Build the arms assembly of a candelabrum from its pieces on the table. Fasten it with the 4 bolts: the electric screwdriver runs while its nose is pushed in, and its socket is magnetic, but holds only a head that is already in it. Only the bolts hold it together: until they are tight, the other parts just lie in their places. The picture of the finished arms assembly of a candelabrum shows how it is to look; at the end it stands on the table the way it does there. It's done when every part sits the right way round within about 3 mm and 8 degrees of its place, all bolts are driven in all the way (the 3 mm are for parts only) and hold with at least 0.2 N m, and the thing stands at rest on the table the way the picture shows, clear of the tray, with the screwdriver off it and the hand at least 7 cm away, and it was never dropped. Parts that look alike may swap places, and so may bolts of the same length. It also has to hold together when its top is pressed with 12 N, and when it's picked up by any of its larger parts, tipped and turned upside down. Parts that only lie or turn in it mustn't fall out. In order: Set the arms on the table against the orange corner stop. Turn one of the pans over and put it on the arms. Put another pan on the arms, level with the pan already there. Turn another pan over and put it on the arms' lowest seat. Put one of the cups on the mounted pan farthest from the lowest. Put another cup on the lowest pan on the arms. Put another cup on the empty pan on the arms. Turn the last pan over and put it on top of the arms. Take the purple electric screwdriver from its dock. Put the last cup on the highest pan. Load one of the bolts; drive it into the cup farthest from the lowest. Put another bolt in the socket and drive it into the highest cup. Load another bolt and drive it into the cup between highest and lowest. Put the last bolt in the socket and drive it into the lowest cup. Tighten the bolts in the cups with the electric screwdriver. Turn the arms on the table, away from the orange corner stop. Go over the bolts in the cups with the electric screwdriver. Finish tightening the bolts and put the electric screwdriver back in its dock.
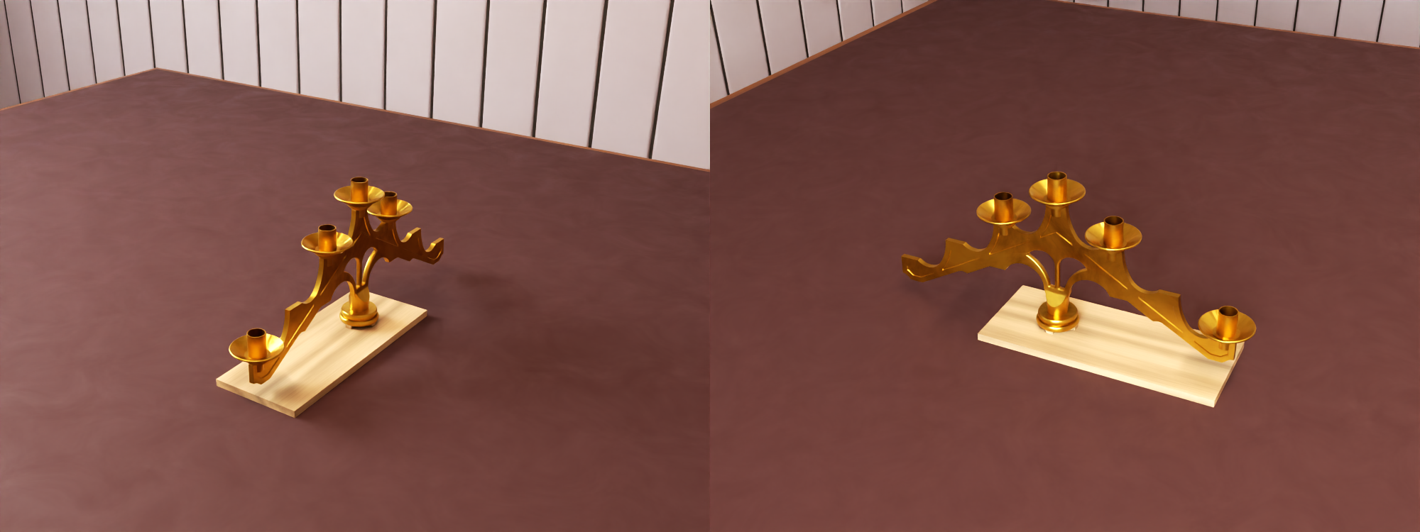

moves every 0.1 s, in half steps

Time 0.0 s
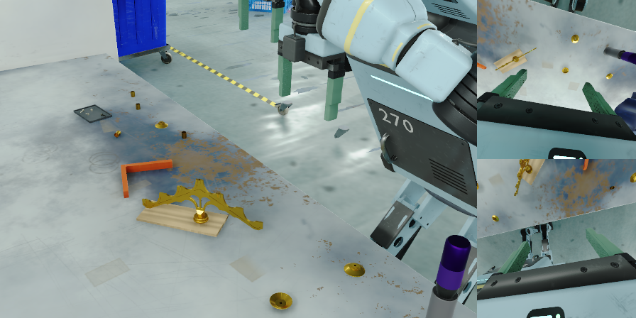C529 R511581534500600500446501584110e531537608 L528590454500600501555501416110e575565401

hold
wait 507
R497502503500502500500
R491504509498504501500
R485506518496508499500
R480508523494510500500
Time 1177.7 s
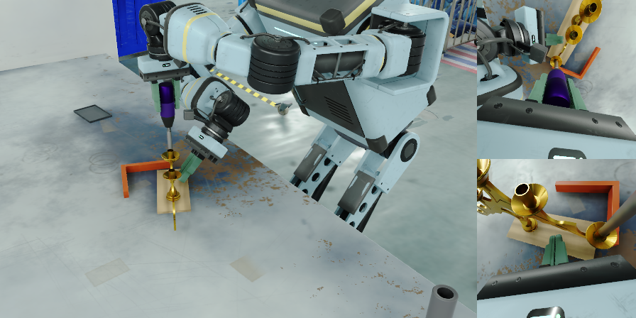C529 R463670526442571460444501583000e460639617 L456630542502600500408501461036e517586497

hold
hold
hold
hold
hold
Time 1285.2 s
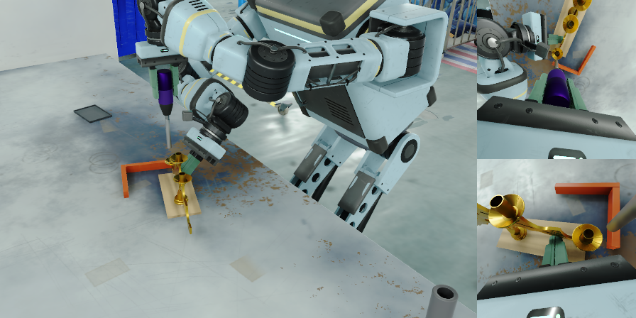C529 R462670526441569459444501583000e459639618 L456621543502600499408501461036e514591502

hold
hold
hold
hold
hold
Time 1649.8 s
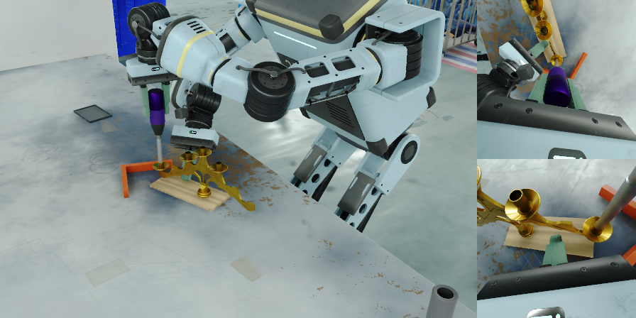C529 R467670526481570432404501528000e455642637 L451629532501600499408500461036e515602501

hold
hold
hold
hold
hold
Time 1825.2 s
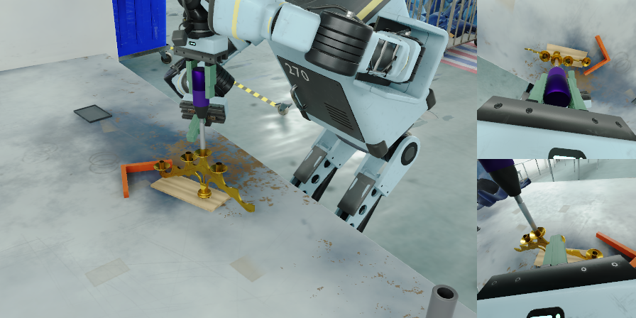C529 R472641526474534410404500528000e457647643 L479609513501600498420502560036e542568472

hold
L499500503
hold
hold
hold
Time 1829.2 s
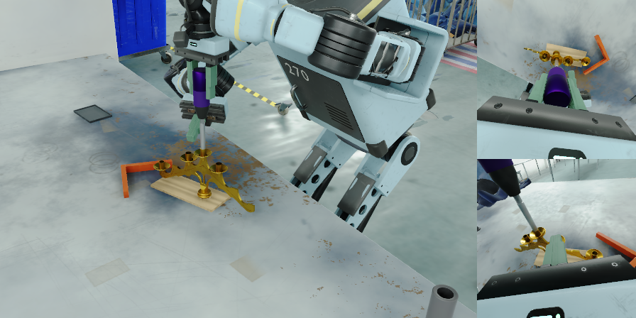C529 R472641526474534410404500528000e457646643 L479609513500600500420500560036e544569471

hold
Le484542497
hold
hold
hold
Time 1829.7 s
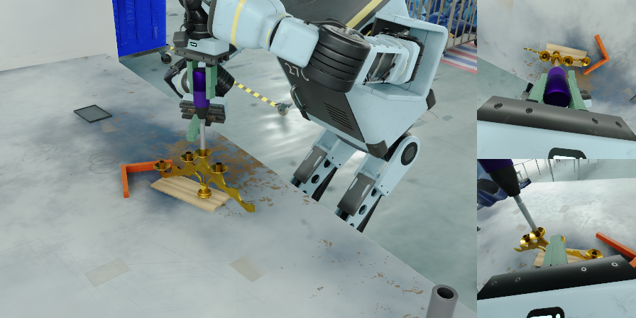C529 R472641526474534410404500528000e457646643 L479609512500600500420500560036e542574471

hold
hold
hold
hold
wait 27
L499500503
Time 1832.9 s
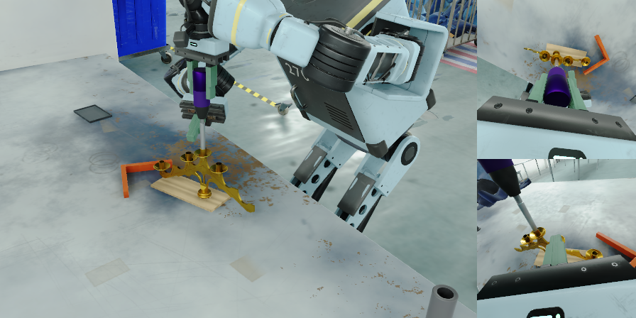C529 R472641526474534410404500528000e457646643 L479609513500600500420500560036e542574471

L499500504
hold
hold
hold
hold
Le496514499
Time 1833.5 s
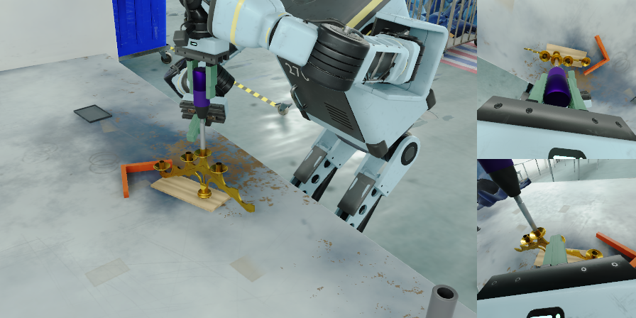C529 R472641526474534410404500528000e457646643 L479609513500600499420500560036e541574471

Re503496503
hold
hold
hold
hold
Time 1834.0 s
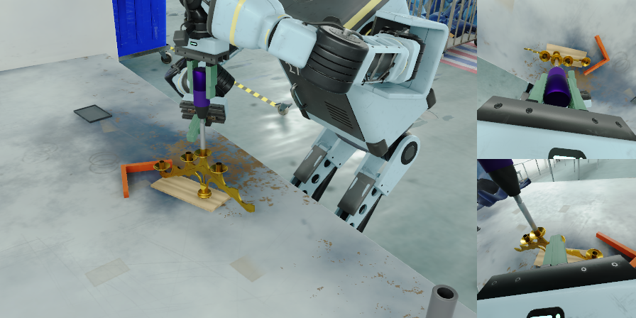C529 R472641526474534410404500528000e457646643 L479609513500600499420500560036e541575471

hold
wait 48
R500496500
R500488500
R500478500
R501472502
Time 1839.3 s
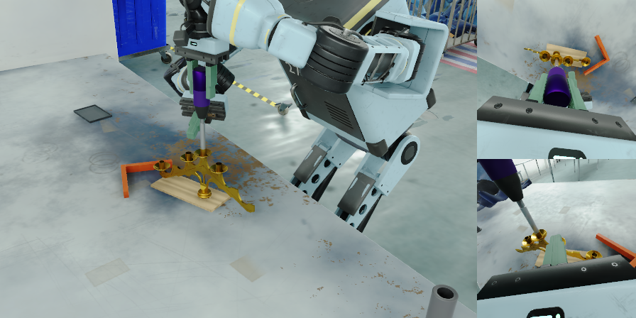C529 R472638526474534410404500528000e456645642 L479609513500600499420500560036e541575471

R499474503
R500482500
R500490500
hold
hold
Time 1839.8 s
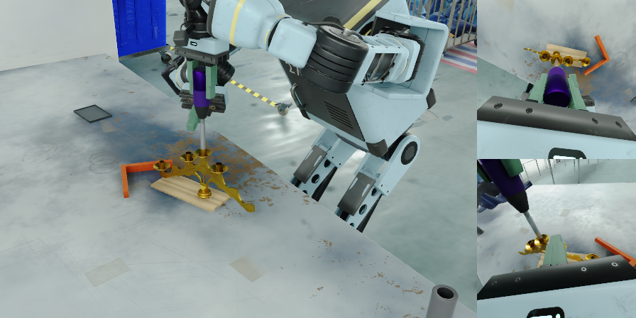C529 R472634526474534410404500528000e455643641 L479609513500600499420500560036e541575471

hold
hold
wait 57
R503502497
R508502493
R516502486
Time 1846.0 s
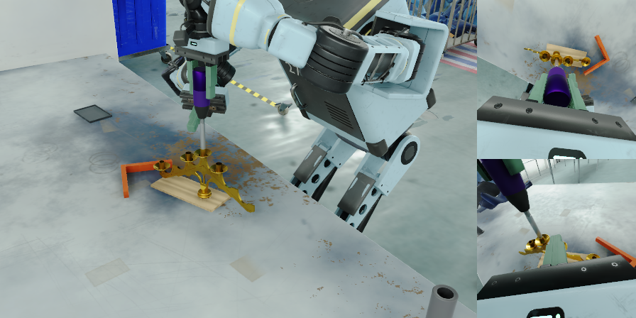C529 R473634525474534410404500528000e455644640 L479609513500600499420500560036e541575471

R525500479
R530502475e508508461
R532502475
R525502479
R515500487
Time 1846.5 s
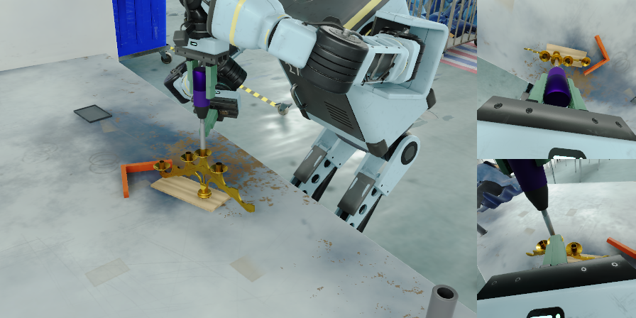C529 R480635519474534410404500528000e458646630 L479609513500600499420500560036e541575471

R507500496
R504500499
hold
hold
hold
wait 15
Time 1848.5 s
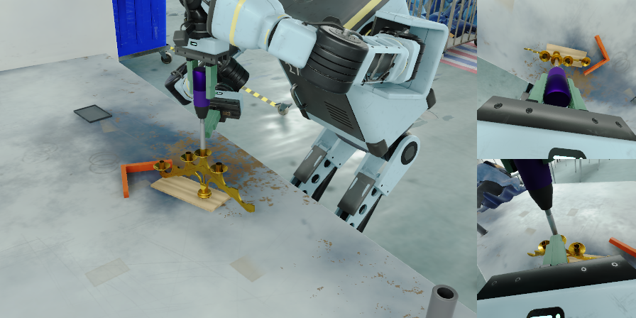C529 R481635519474534410404500528000e459647629 L479609513500600499420500560036e541575471

hold
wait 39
Le506488500
Re498498501 Le513466502
Le518452503
Le519446506
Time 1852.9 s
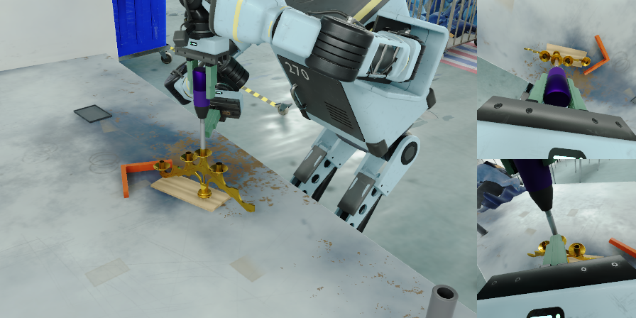C529 R481634519474534410404500528000e459646629 L479609513500600499420500560036e543568471

Le518448511
Le517450513
Le516450516
Le515450518
Le513454521
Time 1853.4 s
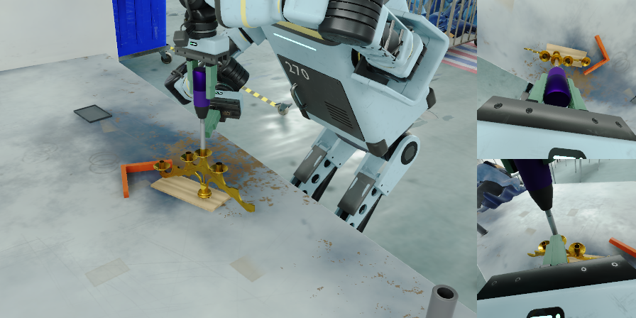C529 R481634519474534410404500528000e459646629 L479609513500600499420500560036e547554476

hold
hold
hold
L500500500
hold
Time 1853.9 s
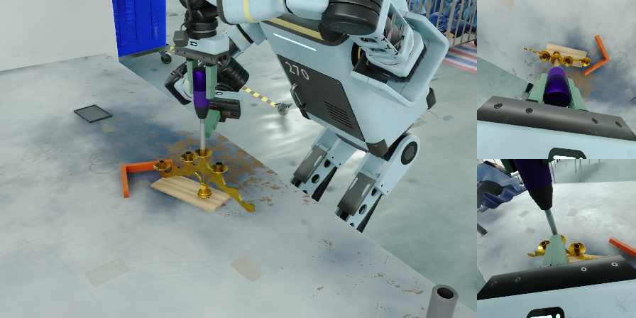C529 R481635519474534410404500528000e459646629 L479609513500600499420500560036e548551477

hold
hold
hold
hold
R500502500
R499504498
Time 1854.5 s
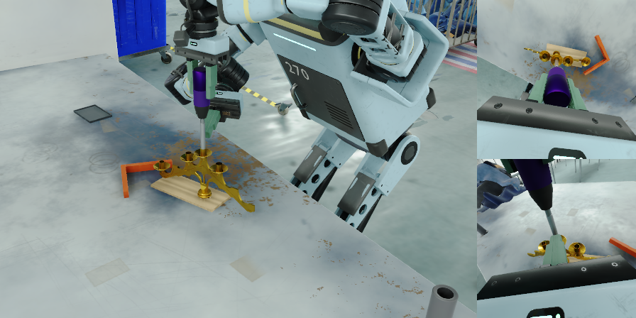C529 R481634519474534410404500528000e459646629 L479609513500600499420500560036e548551477

R498510494
R497516491
R495520491
R497518492
R498514494
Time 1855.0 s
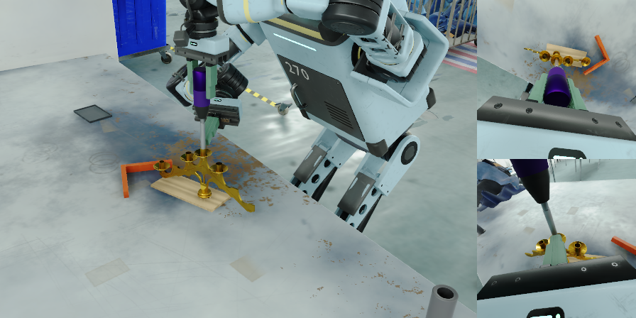C529 R481639517474534410404500528000e460648629 L479609513500600499420500560036e548551477

R498510494
hold
hold
R500500500
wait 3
R500504500
R500506500
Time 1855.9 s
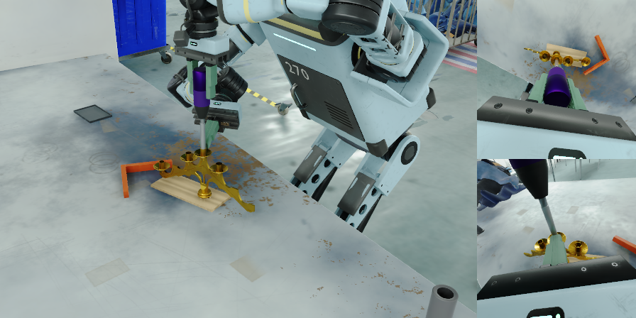C529 R480640516474534410404500528000e461649629 L479609513500600499420500560036e548551477

R500508500
R500508500
hold
R498510501
hold
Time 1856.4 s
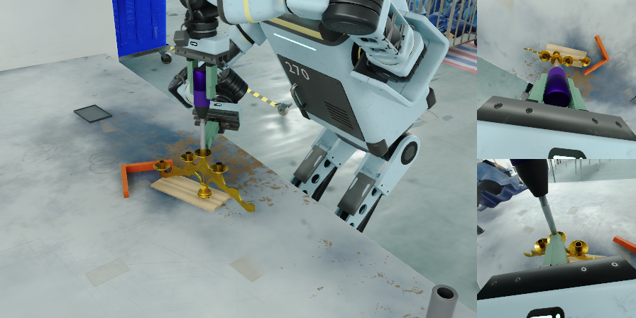C529 R480641516474533409404500528000e461649630 L479609513499600499420500560036e548551477

hold
Re523526501
hold
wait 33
L500502500
L500510500
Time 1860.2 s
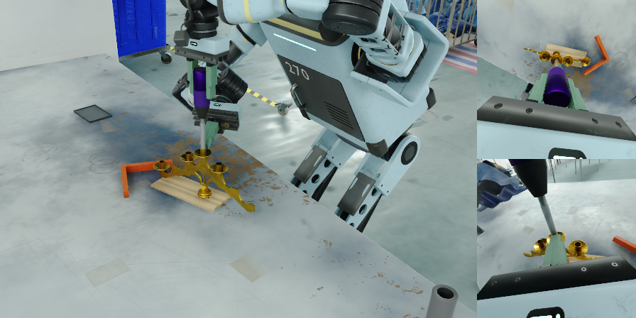C529 R480641516474533409404500528000e464653630 L479609513499600499420500560036e548551477

L500516500
L497506499
L497496499
L500496500
hold
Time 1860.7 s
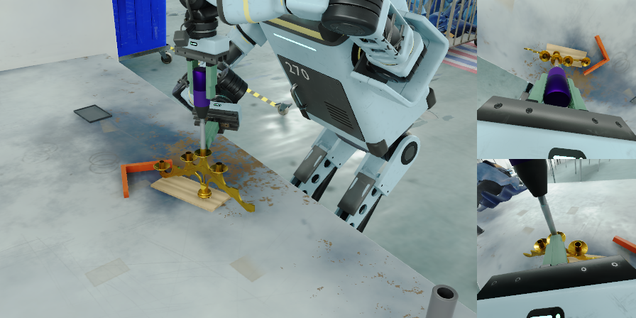C529 R480641516474533409404500528000e464653630 L479609513500600499420500560036e548552477

hold
hold
Le484558476
hold
hold
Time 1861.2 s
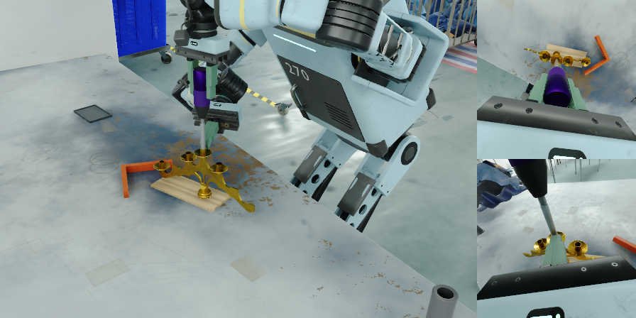C529 R480641516474533409404500528000e464653630 L479609513499600499420500560036e546559474

hold
hold
R503508501
hold
hold
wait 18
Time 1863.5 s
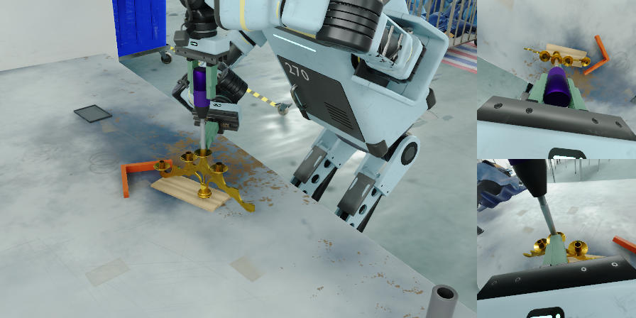C529 R480641516473533409404500528000e464653630 L479609513499600499420500560036e546559474

hold
hold
hold
hold
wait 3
Re484478503
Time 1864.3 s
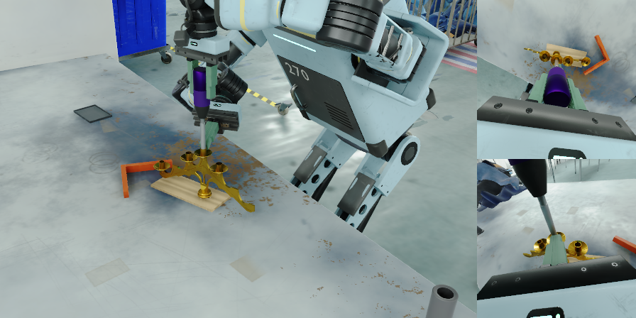C529 R480641516474533409404500528000e464653630 L479609513499600499420500560036e546559474

Re465458501
Re458450499
Re459448497
Re461446496
Re464446493
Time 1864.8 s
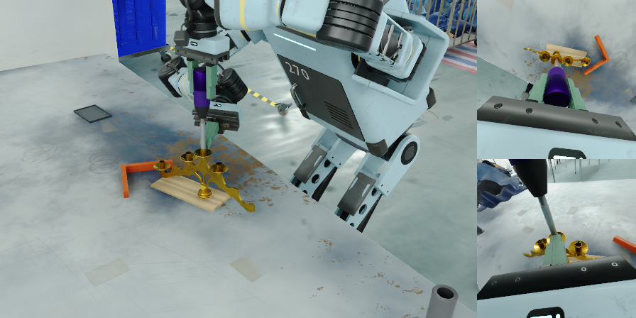C529 R480641516473533409404500528000e454640629 L479609513499600499420500560036e546559474

Re468444492
Re477456493
hold
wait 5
R501510502
R501512502
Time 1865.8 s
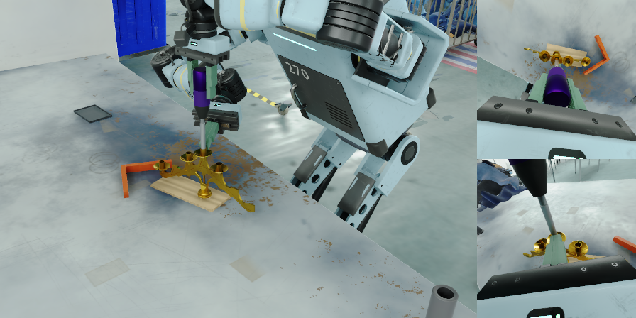C529 R480641516474533409404500528000e449632627 L479609513499600499420500560036e546559474

R501514502
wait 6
R503516501
hold
R503518501
hold
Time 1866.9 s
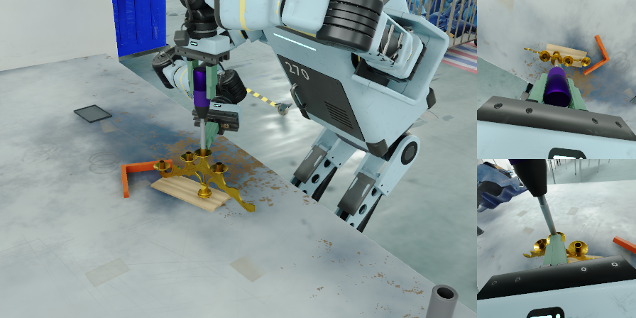C529 R480641515473532409404500528000e450632628 L479609513499600499420500560036e546559474

hold
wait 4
Re549584515
hold
R501520504
hold
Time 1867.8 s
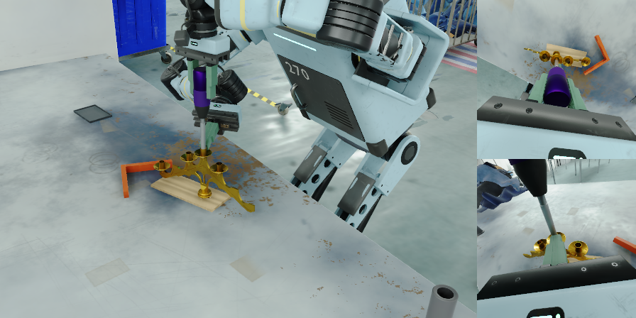C529 R480641515473531409404500528000e456643630 L480609513499600499420500560036e546559474

hold
hold
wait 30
L497506499
L497514499
hold
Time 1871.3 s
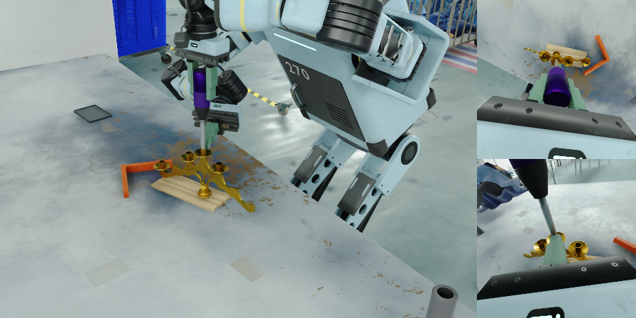C529 R480641515473531409404500528000e456643630 L479610513500600499420500560036e546559474

L499500498
L499496498
hold
L498502501
hold
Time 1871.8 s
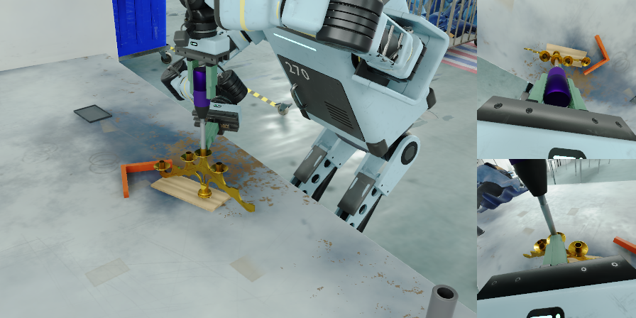C529 R480641515473531409404500528000e456643630 L479609513500600499420500560036e546559474

hold
Le484556484
hold
hold
hold
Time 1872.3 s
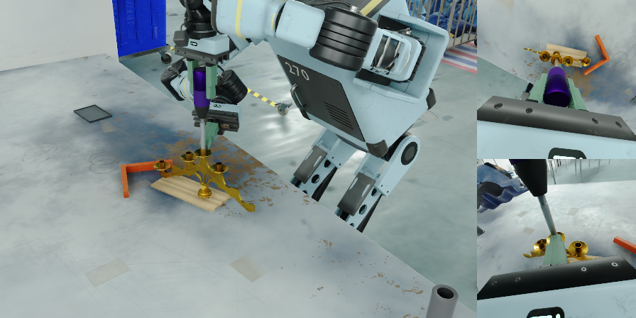C529 R480641515473531409404500528000e456643630 L479609513500600499420500560036e544566472

hold
hold
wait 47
R501522502
R501524502
hold
